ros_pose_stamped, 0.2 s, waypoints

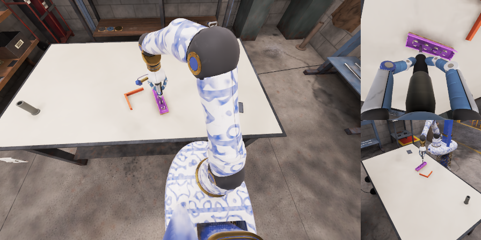R 492 237 161, 4 0 -100, 99 12 4, 23, tips 0 -20 146, 16 9 146, -17 9 146. Base. Camera 5 148 701, 48 -2 -88, -5 -100 0
pose: {position: {x: 0.4918, y: 0.2374, z: 0.1607}, orientation: {x: 0.663, y: 0.748, z: 0.012, w: 0.016}}
gripper: {position: 0.0225}
thumb: {thumb_x: 0.0000, thumb_y: -0.0196, thumb_z: 0.1459}
index: {index_x: 0.0164, index_y: 0.0091, index_z: 0.1459}
middle: {middle_x: -0.0172, middle_y: 0.0092, middle_z: 0.1465}
base: {forward: 0.0000, left: 0.0000, turn_left: 0.000}

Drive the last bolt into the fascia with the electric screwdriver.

pose: {position: {x: 0.4919, y: 0.2375, z: 0.1564}, orientation: {x: 0.663, y: 0.748, z: 0.011, w: 0.015}}
gripper: {position: 0.0081}
thumb: {thumb_x: -0.0020, thumb_y: 0.0024, thumb_z: 0.1339}
index: {index_x: -0.0057, index_y: -0.0039, index_z: 0.1319}
middle: {middle_x: 0.0108, middle_y: -0.0094, middle_z: 0.1260}
